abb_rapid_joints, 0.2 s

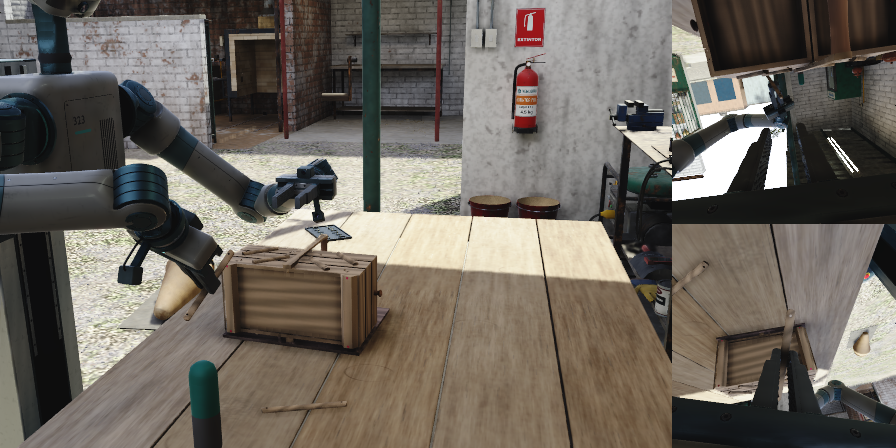R joints 78 76 -80 105 -51 69 -49, 515 -334 953, 0 71 -70, -93 25 26, 11. L joints 35 35 -34 110 -61 51 -58, 545 10 1005, 0 -100 0, 100 0 0, 36. Torso joints 653. Base. Camera 962 -1292 1329, -23 94 -26, 97 23 -2
T_ROB_R: MoveAbsJ [77.8,76.3,-80.1,104.9,-51.2,69.4,-48.8], vmax, fine, tool0;
T_ROB_R: g_MoveTo 10.8;
T_ROB_L: MoveAbsJ [34.6,34.8,-34.5,109.6,-60.6,50.8,-57.7], vmax, fine, tool0;
T_ROB_L: g_MoveTo 35.8;
Set_torso [653.3];
Set_base [0.0,0.0,0.0];

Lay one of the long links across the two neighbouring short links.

T_ROB_R: MoveAbsJ [77.4,72.5,-80.5,108.3,-45.4,60.9,-47.2], vmax, fine, tool0;
T_ROB_R: g_MoveTo 8.6;
T_ROB_L: MoveAbsJ [34.5,34.6,-34.2,109.7,-60.8,50.9,-57.4], vmax, fine, tool0;
Set_torso [652.3];
Set_base [0.0,-0.1,0.0];
